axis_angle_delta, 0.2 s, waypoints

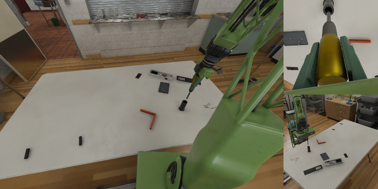R 540 -117 285, 1 14 -99, -100 2 -1, 35. Base. Head 2 48. Camera 19 197 747, 67 2 -74, 3 -100 0

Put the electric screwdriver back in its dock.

position: -0.2 0.0 -4.2; gripper: 0.0
base: -0.1 0.1 0.0
